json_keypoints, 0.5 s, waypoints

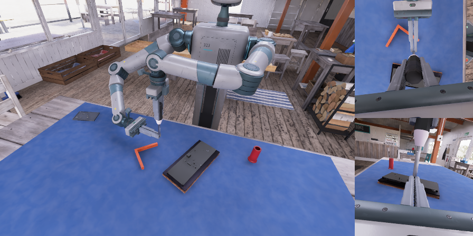R 524 -204 112, 18 98 -1, 98 -18 0, 3. L 526 -194 251, 0 0 -100, -100 6 0, 32. Base. Camera 1121 57 726, -77 -20 -61, -29 96 4
{"right": {"points": [503.1, -321.7, 113.4, 513.2, -201.6, 112.4, 535.7, -205.7, 112.4]}, "left": {"points": [525.7, -193.6, 371.3, 499.9, -192.2, 251.2, 552.0, -195.2, 251.3]}, "base": [0.0, 0.0, 0.000]}

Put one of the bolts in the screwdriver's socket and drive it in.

{"right": {"points": [503.5, -321.1, 108.8, 507.7, -200.0, 109.2, 541.0, -205.9, 109.1]}, "left": {"points": [525.0, -193.7, 368.6, 504.5, -192.3, 248.5, 546.6, -194.9, 248.7]}, "base": [0.1, 0.0, 0.000]}
